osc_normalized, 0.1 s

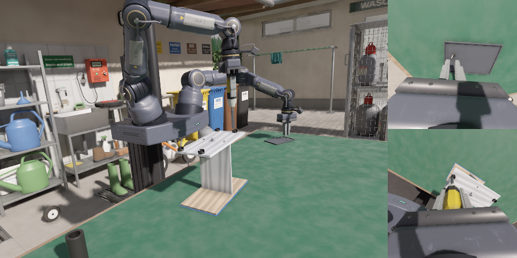R 464 -87 345, 0 0 -100, 65 -76 0, 33. L 459 546 39, -4 1 -100, -46 -89 0, 12. Base. Camera 929 -908 436, -61 76 -23, 79 61 -7

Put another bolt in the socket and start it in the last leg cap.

[0.002, -0.001, -0.001, 0.000, 0.000, 0.000, 1.00, 0.000, 0.000, 0.000, 0.000, 0.000, 0.000, 0.79, 0.000, 0.000, 0.000]
